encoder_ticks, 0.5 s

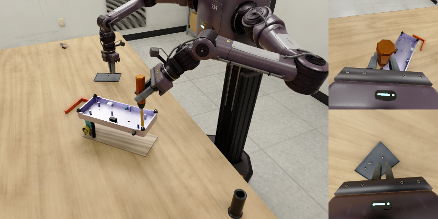R joints 73 64 -92 78 -72 -4 81, 483 -432 48, 0 0 -100, -38 92 0, 10. L joints 55 77 -50 128 -52 -23 108, 539 226 295, 72 -25 -64, -33 -94 0, 29. Torso joints 729. Base. Camera 757 924 782, -33 -73 -60, -91 41 0
2876,2771,1005,2930,1234,2004,2968,10,2678,2928,1484,3499,1452,1790,3271,29,729,0,0,2048

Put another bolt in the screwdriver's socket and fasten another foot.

2876,2772,1005,2931,1234,2004,2968,10,2680,2928,1486,3500,1448,1791,3274,20,729,0,0,2048
